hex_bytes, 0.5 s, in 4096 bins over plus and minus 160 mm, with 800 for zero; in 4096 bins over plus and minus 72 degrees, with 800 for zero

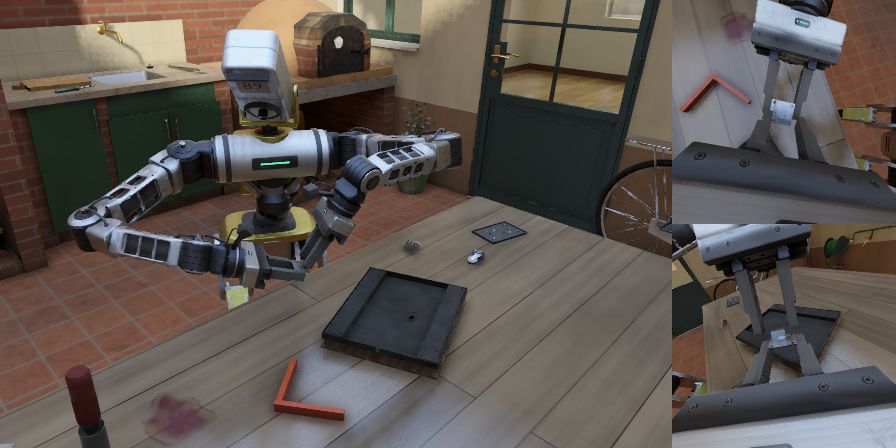R -77 568 966, 93 29 24, 25 0 -97, 33. L -54 541 976, -53 84 -13, -25 -1 97, 32. Base. Camera 748, 0 43 90, 100 -1 0

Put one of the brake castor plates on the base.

800800800800800800CB57F5802855800800800FEF800800800
